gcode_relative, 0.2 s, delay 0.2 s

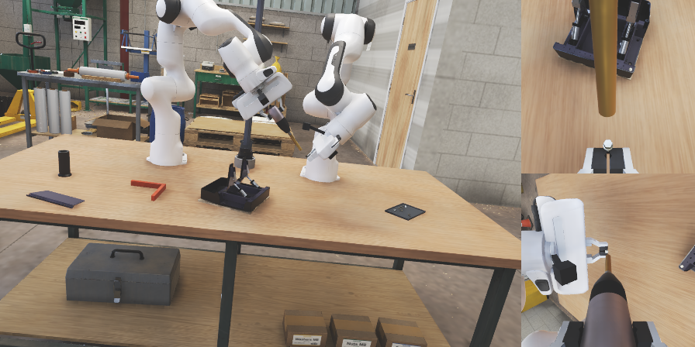R 448 99 337, 2 66 -75, -1 -75 -66, 37. L 449 244 192, -1 -63 -78, -100 3 -1, 2. Camera 1781 45 527, -95 2 -30, -1 99 10

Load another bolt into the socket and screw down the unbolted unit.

T1 G91 G1 X0.0 Y0.0 Z0.0 A0.0 B0.0 C0.0 S27.2
T2 G91 G1 X0.0 Y-0.4 Z0.1 A0.0 B0.0 C0.0 S4.1
